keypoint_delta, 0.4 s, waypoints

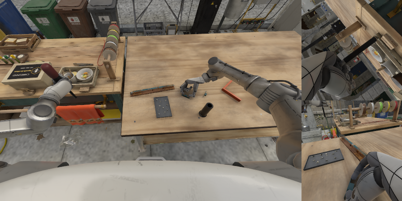R 237 670 456, -30 78 -55, -88 0 48, 16, tips 16 28 122, 18 74 124, 7 47 80, -11 43 71. L -457 446 396, -71 10 70, -71 -11 -70, 0, tips 23 -66 114, 22 -45 69, 5 -43 69, -11 -39 64. Base. Head 0 58. Camera 682, 0 85 53, 100 0 0

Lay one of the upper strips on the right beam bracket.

R501507499495500503503500498t500500500i499500500m500500500r500500500 L500499500500501500500501500t501496498i500498495m500492495r499493493 B500500500
